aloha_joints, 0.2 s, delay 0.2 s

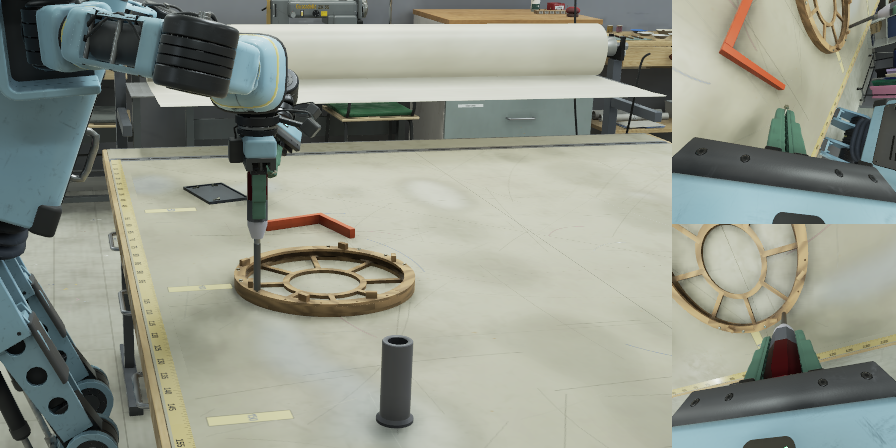R joints 114 66 -109 135 -100 78 -105, 338 -273 162, 0 -1 -100, -8 -100 1, 32. L joints 92 52 -97 84 -49 66 -42, 458 225 102, -26 -67 -69, -73 -34 60, 2. Torso joints 459. Base. Camera 29 -1913 620, 25 93 -28, 97 -25 2
[1.611, 0.910, -1.691, 1.459, -0.849, 1.149, -0.732, 0.01, 1.989, 1.147, -1.905, 2.359, -1.749, 1.365, -1.832, 0.29, 0.459, 0.000, 0.000, 0.000]

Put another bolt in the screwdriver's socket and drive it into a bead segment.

[1.496, 0.797, -1.548, 1.294, -0.715, 1.243, -1.133, 0.00, 1.980, 1.148, -1.910, 2.353, -1.755, 1.355, -1.836, 0.00, 0.459, 0.000, 0.000, 0.000]
